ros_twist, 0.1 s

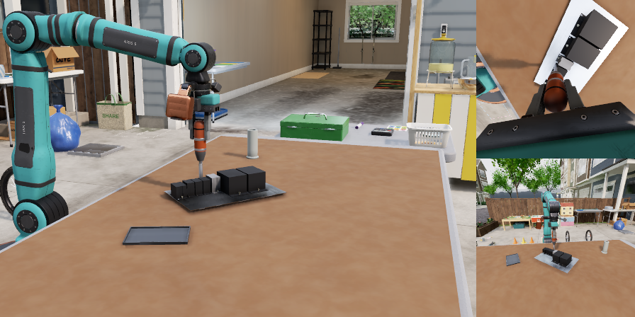R 633 -2 177, 0 0 -100, 100 -9 0, 35. Camera 1116 -1372 475, -25 94 -25, 97 26 0

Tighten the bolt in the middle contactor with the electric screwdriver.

twist: {linear: {x: 0.001, y: 0.000, z: 0.039}, angular: {x: 0.00, y: 0.00, z: 0.00}}
gripper: {position: 0.025}
